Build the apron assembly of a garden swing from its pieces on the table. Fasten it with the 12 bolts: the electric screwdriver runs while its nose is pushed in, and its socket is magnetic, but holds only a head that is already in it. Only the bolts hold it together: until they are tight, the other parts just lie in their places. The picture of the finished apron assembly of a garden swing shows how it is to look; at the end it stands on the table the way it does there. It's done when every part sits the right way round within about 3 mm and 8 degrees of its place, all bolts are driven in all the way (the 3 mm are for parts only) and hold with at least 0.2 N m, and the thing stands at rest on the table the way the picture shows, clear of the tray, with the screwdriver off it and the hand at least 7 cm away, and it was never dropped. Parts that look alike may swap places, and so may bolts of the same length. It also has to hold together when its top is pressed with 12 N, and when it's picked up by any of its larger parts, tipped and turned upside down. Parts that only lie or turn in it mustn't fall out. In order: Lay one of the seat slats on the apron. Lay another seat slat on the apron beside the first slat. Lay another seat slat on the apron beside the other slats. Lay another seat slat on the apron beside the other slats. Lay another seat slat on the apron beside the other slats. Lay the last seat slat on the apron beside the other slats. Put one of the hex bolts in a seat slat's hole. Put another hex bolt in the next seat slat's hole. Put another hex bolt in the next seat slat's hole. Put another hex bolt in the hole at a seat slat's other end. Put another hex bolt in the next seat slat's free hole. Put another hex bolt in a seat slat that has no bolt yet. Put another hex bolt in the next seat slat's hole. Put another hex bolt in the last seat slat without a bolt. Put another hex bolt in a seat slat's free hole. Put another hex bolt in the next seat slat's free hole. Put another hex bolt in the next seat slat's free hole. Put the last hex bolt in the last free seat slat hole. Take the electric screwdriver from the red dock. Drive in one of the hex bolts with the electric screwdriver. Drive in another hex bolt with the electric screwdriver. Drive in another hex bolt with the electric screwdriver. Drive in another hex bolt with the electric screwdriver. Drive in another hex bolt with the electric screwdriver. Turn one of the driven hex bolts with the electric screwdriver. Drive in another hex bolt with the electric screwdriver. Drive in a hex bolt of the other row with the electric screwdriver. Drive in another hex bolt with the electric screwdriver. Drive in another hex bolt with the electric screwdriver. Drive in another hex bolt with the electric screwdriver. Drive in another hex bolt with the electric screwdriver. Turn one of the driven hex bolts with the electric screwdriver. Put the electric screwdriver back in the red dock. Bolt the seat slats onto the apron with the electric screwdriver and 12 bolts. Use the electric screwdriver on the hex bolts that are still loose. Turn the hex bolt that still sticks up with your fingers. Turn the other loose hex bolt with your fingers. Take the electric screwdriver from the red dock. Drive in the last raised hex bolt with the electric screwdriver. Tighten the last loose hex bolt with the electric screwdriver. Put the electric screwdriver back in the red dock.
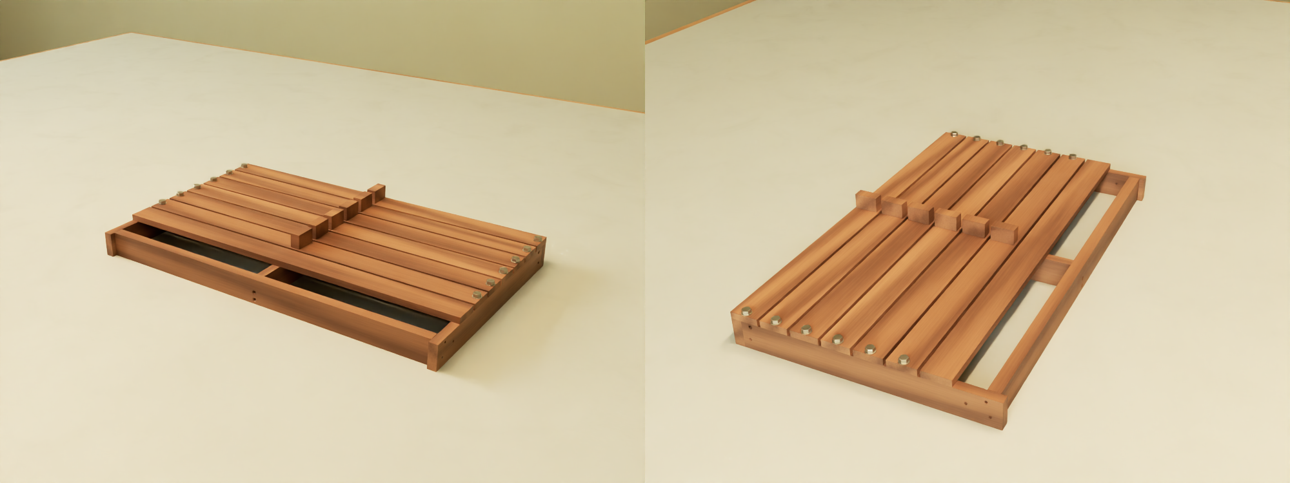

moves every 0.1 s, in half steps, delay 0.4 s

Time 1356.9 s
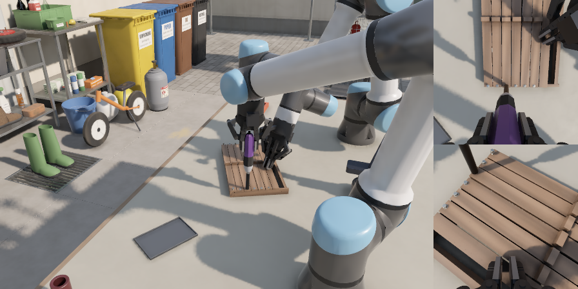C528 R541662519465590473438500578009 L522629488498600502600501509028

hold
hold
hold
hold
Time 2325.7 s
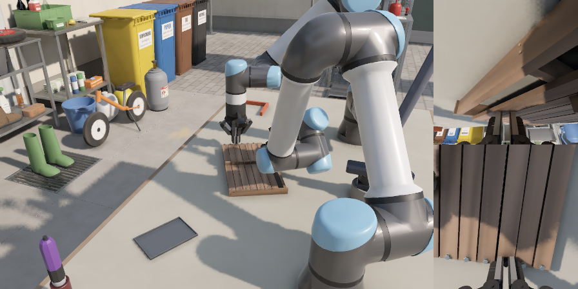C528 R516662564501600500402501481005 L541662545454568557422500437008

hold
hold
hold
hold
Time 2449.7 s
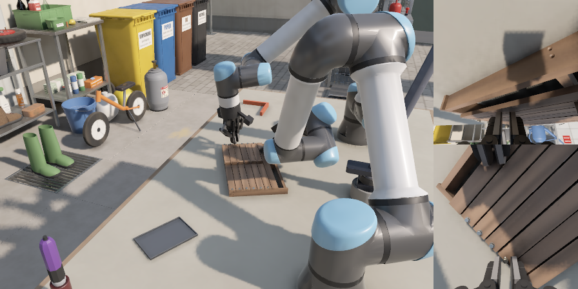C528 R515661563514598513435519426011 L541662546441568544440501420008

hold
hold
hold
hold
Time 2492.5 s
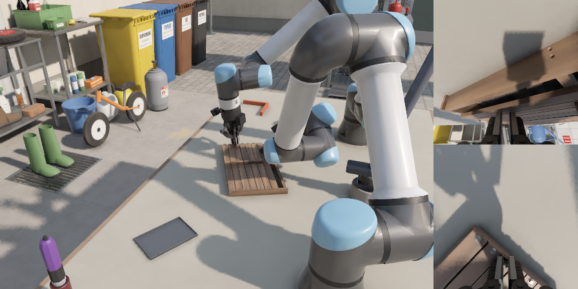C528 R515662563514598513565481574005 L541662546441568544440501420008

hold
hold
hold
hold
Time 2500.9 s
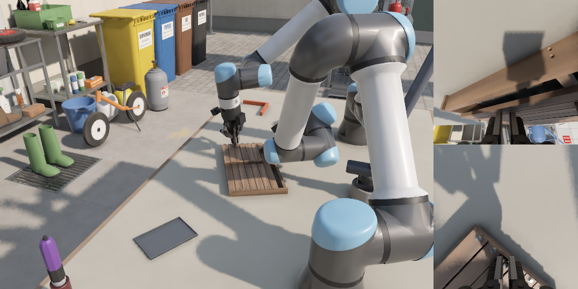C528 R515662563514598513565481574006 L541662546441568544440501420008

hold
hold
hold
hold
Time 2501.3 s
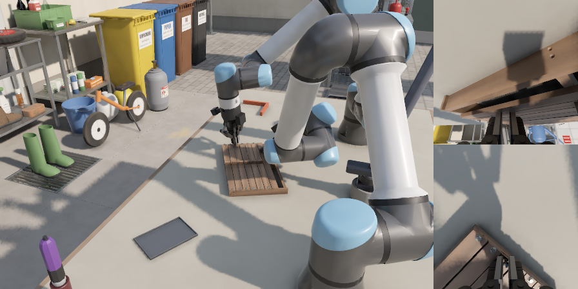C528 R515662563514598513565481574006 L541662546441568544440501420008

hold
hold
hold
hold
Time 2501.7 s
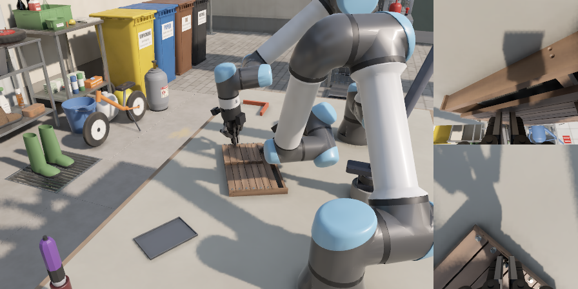C528 R515662563514598513565481574006 L541662546441568544440501420008

hold
hold
hold
hold
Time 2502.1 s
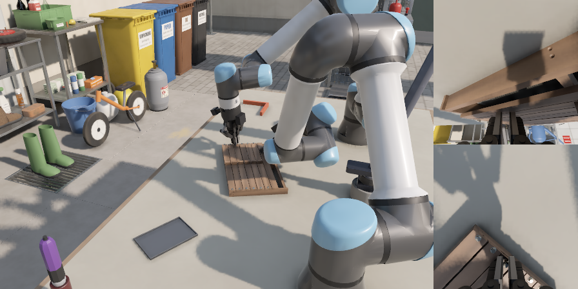C528 R515662563514598513565481574006 L541662546441568544440501420008

hold
hold
hold
hold
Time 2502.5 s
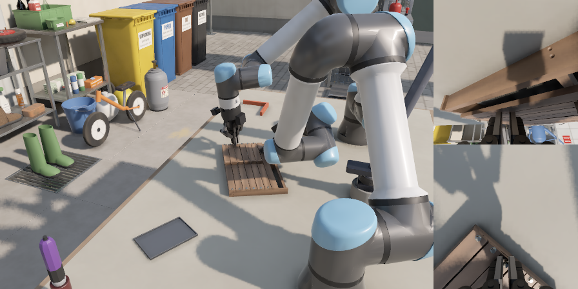C528 R515662563514598513565481574006 L541662546441568544440501420008

hold
hold
hold
hold
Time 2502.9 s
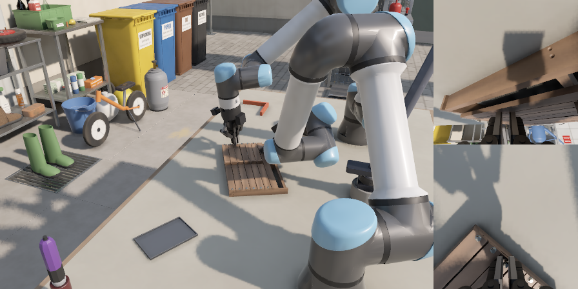C528 R515662563514598513565481574006 L541662546441568544440501420008

hold
hold
hold
hold
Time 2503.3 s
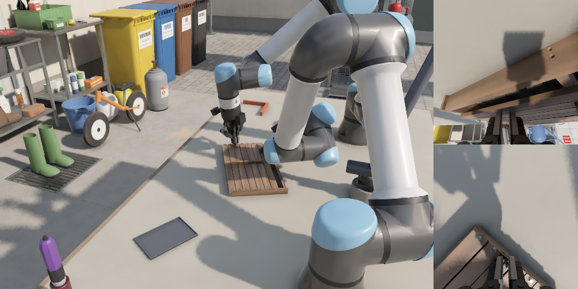C528 R515662563514598513565481574006 L541662546441568544440501420008

hold
hold
hold
hold
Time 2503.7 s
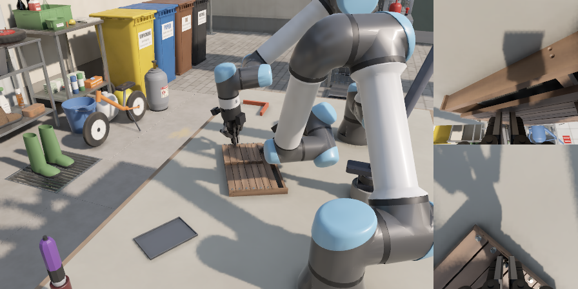C528 R515662563514598513565481574006 L541662546441568544440501420008

hold
R501500502498500501500
R501500502495500503500
R504500503492500507500
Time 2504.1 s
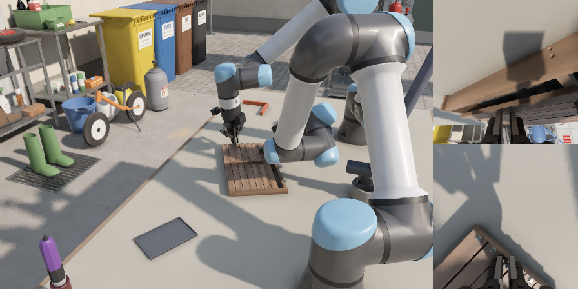C528 R515662563514598513565481574006 L541662546441568544440501420008

R504500503492500507500
R503500501496500505500
R501500502498500501500
hold
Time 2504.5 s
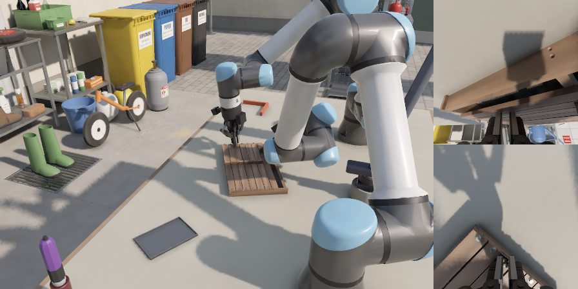C528 R516662564511599509565486575006 L541662546441568544440501420008

hold
hold
hold
hold
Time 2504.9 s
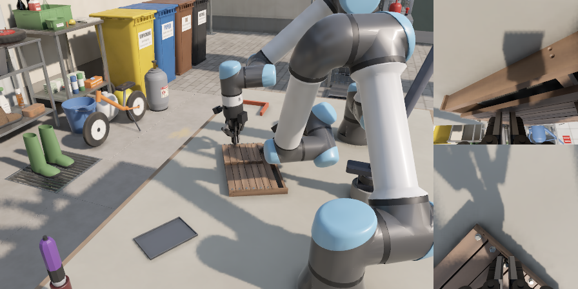C528 R516662564509599507565489575006 L541662546441568544440501420008

hold
hold
hold
hold
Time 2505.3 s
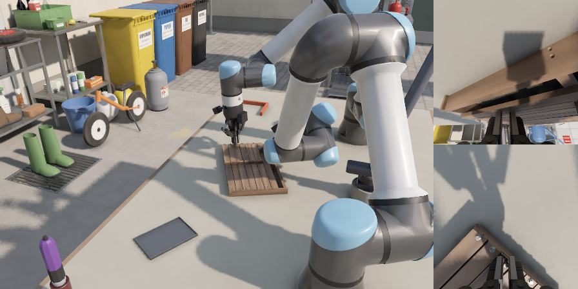C528 R516662564509599507565489575006 L541662546441568544440501420008

hold
hold
hold
hold
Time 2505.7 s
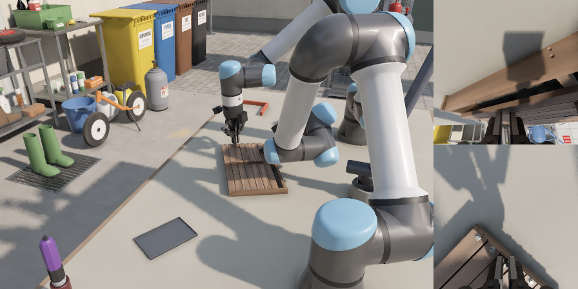C528 R516662564509599507565489575006 L541662546441568544440501420008

hold
hold
hold
hold
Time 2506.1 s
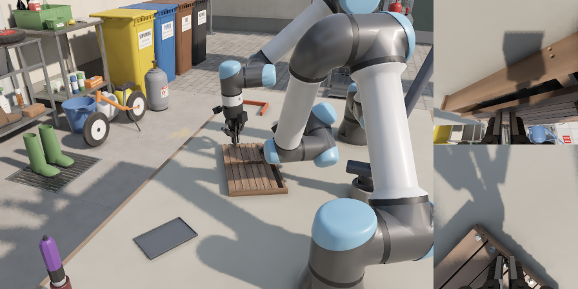C528 R516662564509599507565489575006 L541662546441568544440501420008

hold
hold
hold
hold
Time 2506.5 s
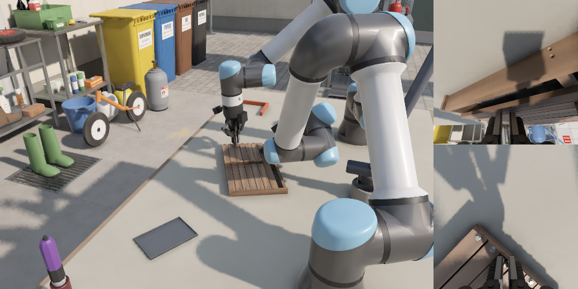C528 R516662564509599507565489575006 L541662546441568544440501420008

hold
hold
hold
hold
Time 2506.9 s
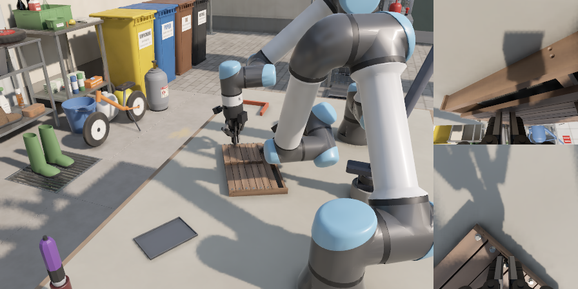C528 R516662564509599507565489575006 L541662546441568544440501420008

hold
hold
R500502500
R500504500
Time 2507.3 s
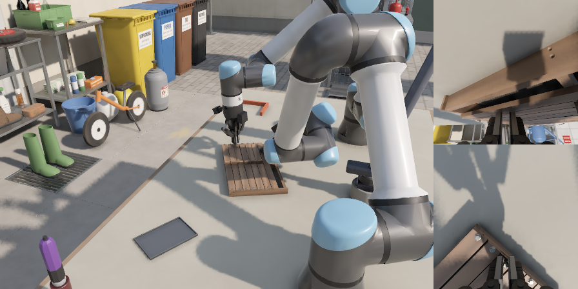C528 R516662564509599507565489575006 L541662546441568544440501420008

hold
hold
hold
hold
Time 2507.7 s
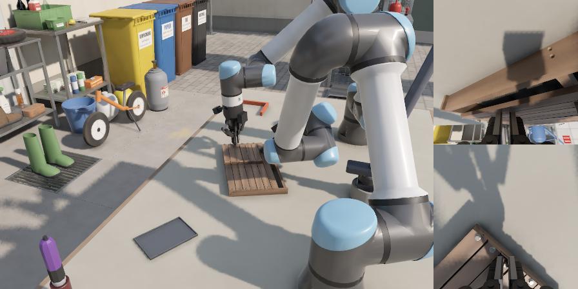C528 R516662564509599507565489575006 L541662546441568544440501420008

hold
hold
hold
hold
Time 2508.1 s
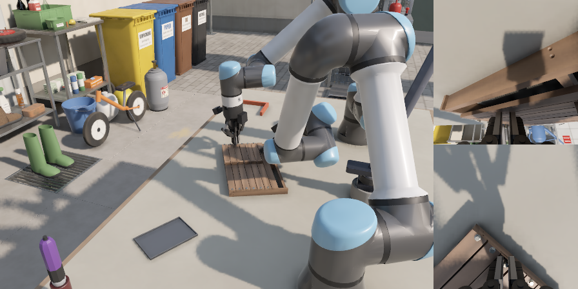C528 R516662564509599507565489575006 L541662546441568544440501420008

hold
hold
hold
hold
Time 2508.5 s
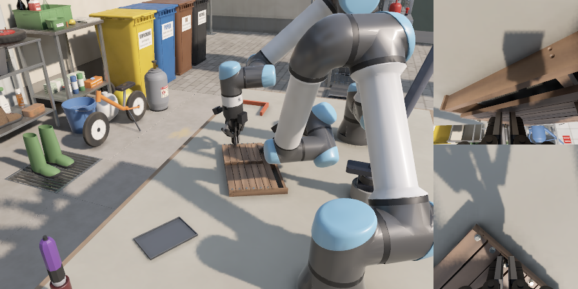C528 R516662564509599507565489575006 L541662546441568544440501420008

hold
hold
hold
hold
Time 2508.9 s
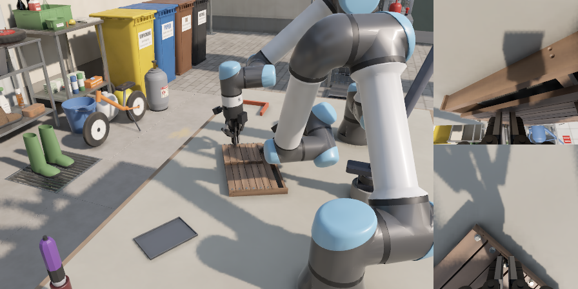C528 R516662564509599507565489575006 L541662546441568544440501420008

hold
hold
hold
hold
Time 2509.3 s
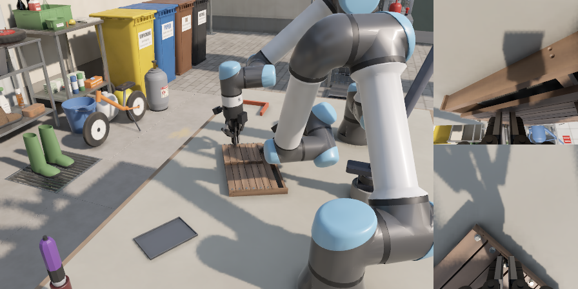C528 R516662564509599507565489575006 L541662546441568544440501420008

hold
hold
hold
hold
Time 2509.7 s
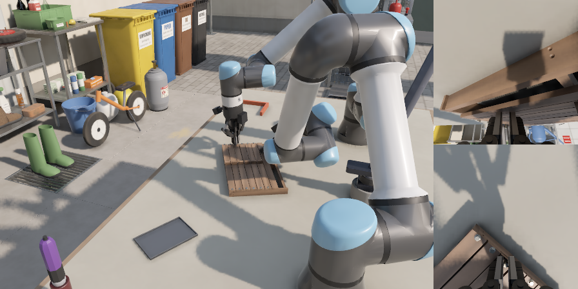C528 R516662564509599507565489575006 L541662546441568544440501420008

hold
hold
hold
hold
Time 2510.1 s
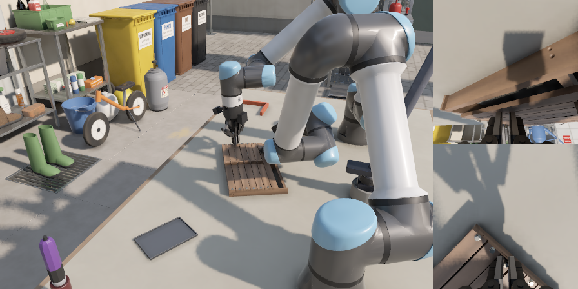C528 R516662564509599507565489575006 L541662546441568544440501420008

hold
hold
hold
hold
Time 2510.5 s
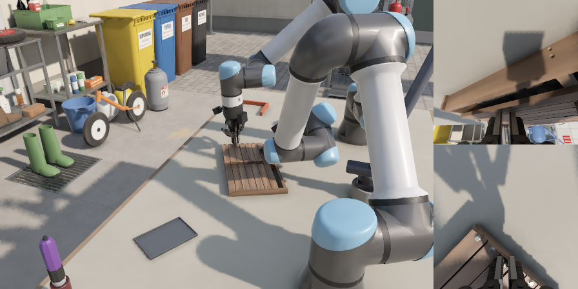C528 R516662564509599507565489575006 L541662546441568544440501420008

hold
hold
hold
hold
